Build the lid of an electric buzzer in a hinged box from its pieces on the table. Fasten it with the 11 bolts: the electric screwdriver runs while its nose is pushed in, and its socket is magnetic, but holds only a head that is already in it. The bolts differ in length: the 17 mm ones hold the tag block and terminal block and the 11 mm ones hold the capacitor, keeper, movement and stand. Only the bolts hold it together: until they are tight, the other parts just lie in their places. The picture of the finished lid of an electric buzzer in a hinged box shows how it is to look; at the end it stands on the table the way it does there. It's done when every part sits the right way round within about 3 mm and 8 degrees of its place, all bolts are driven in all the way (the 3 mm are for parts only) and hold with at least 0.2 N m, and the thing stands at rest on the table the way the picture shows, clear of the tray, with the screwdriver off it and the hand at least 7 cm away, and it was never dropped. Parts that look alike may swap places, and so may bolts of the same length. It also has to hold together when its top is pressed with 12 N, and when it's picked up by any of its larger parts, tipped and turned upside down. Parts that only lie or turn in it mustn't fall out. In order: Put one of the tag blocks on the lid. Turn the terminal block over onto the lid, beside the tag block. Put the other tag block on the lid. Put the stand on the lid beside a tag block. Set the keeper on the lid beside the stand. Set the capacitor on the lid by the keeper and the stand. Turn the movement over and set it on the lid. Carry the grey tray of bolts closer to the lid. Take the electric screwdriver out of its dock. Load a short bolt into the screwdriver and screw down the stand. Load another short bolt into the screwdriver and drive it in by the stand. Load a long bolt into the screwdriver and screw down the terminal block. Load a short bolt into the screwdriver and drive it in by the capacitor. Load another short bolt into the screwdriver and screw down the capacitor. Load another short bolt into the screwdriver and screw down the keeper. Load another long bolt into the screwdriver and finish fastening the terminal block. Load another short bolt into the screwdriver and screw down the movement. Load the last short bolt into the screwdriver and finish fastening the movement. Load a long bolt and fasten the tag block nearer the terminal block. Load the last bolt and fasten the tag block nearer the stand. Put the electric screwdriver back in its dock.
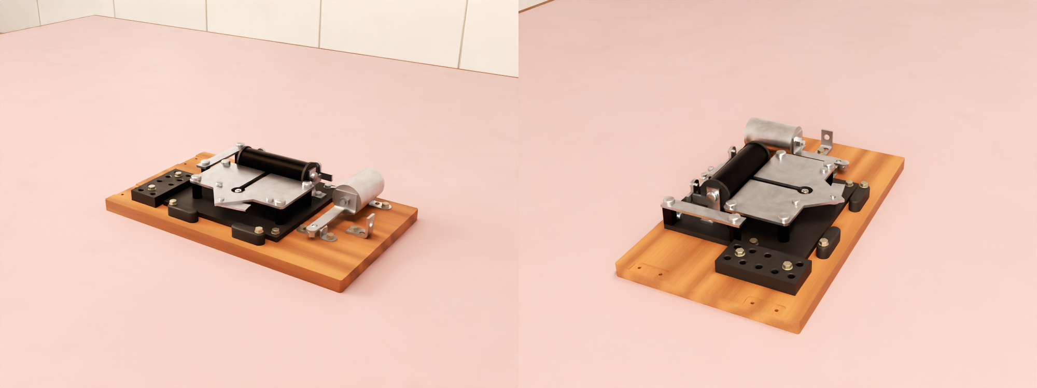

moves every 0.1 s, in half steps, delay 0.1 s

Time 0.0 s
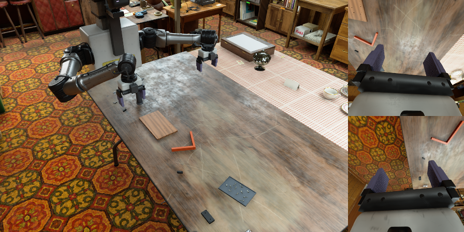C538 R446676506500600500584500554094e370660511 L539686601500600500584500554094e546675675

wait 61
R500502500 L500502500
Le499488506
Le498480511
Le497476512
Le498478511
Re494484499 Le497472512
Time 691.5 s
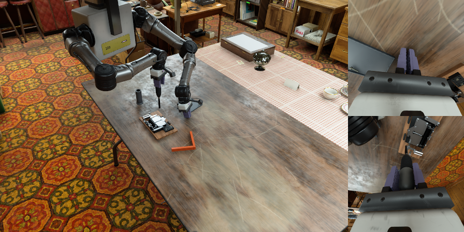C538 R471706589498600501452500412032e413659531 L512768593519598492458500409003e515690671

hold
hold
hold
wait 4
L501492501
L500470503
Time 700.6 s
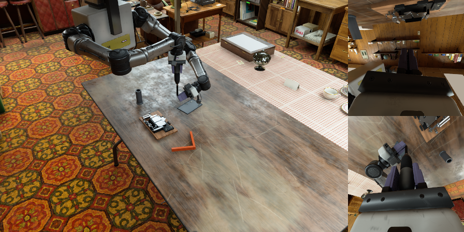C538 R497687593500600502400500497032e430646545 L498734595415538464529476407002e513697687

R497500506 L500500500501500501500
R498500504 L500500503513500505500
L500500506527500508500
R501500499 L500500506532500511500
R500500497 L500500506529500511500
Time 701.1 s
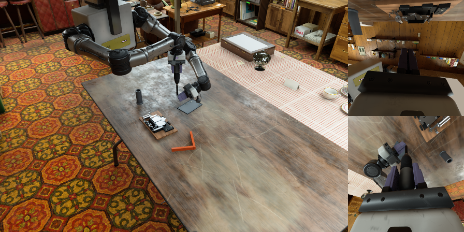C538 R497687594500600501400500497032e430646546 L498734596413539468530489405002e514696686

R500500497 L498498504520500506500
hold
hold
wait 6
R500500500500498500500
R503500500500484500500
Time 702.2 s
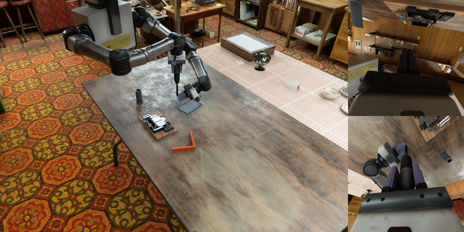C538 R497687594500600502400500497032e430646545 L497734597412539473530501405002e514695684

R507500502500470500500
R507500502500462500500
R506500503499460499500
R504500502500460497500
R504500502501460499500e501494501
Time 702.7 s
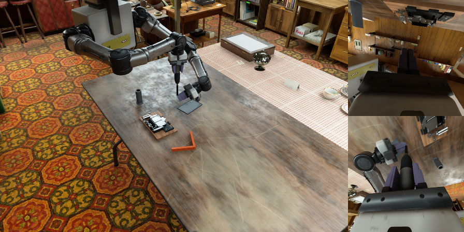C538 R498687594499600502404499472032e431646547 L497734597412539473530501405001e514695684

R504500502501460499500
R503500503499460499500
R503500503501460499500
R504500502501460499500
R504500502501462499500
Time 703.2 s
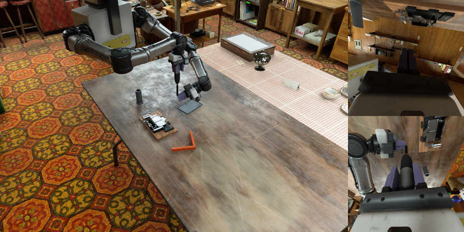C538 R499687595498600501420499440032e432646547 L497734597412539473530501405002e514695684

R503500503501462499500
R503500503501460499500
R503500503500460500500
R503500503500460500500
R503500503501460499500
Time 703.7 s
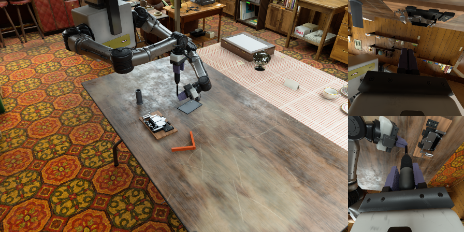C538 R499687595498600501447499415032e433646549 L497734597412539473530501405001e514695684

R500500503501460499500e501494501
R501500504500462500500 Le501500499
R501500504500462500500e501496501
R500502503500464500500 Le503508503
R500496500501484499500 L501496499
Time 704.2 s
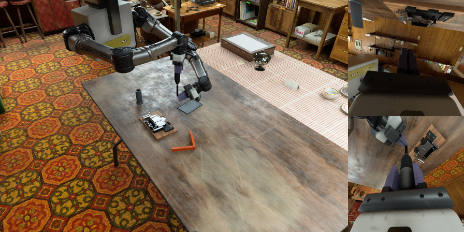C538 R499688596497600500480499402032e433645550 L497735597412539473530501405002e514696684

R501498499500504500500
R500502500500510500500
hold
hold
hold
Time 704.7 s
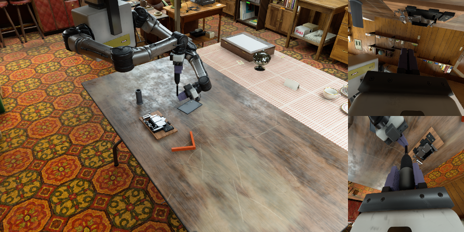C538 R499688596498600500484499401032e433644549 L497734597412539473530501405002e514695684

hold
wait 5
R499496499501510499500
R499496496501526499500
R499496496500536500500
R500496497500540500500
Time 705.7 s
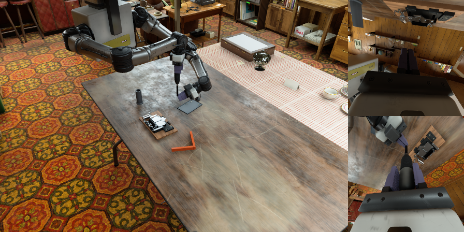C538 R499688596498600500476500403032e433645549 L497734597412539473530501405002e514695684

R500496497500540500500
R500496497500540500500
R499496499500540500500
R497496497500538500500
R499496499500524500500
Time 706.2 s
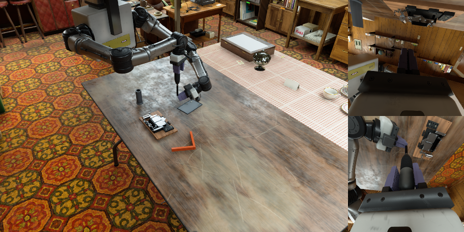C538 R499688595498600501443500418032e432645548 L498734597412539473530501405002e514695684

R501496499500502500500
R501496501500492500500
hold
hold
hold
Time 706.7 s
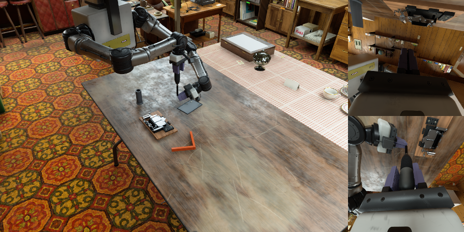C538 R499688595498600501437500422032e432646548 L498734597412539473530501405002e514695684

hold
hold
hold
hold
hold
L500502500500500500514
L500502500500500500508
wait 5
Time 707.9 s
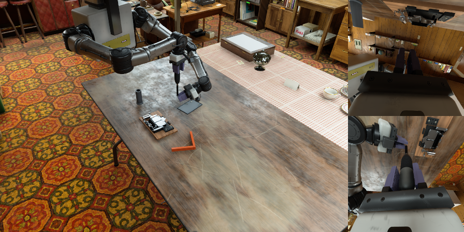C538 R499687595499600501437500422032e432645548 L497735597412539473530501405010e514695684

hold
hold
hold
hold
hold
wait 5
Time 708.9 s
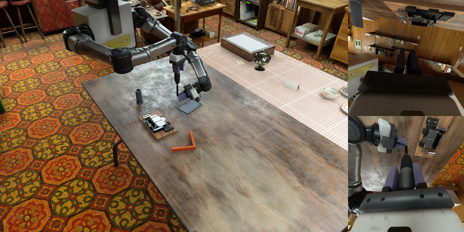C538 R499688595499600501437500422032e432646548 L497734597412539473530501405010e514695684

hold
hold
hold
hold
hold
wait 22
